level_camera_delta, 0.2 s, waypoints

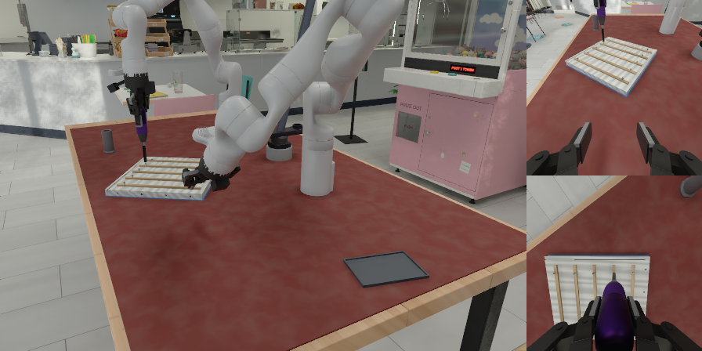R -403 299 1282, 1 100 -1, 10 1 99, 35. L -144 371 909, -36 64 68, 88 0 47, 60. Camera 489, 0 36 93, 100 0 0

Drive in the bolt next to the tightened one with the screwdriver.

R502499499500500500465 L500500500499500499500
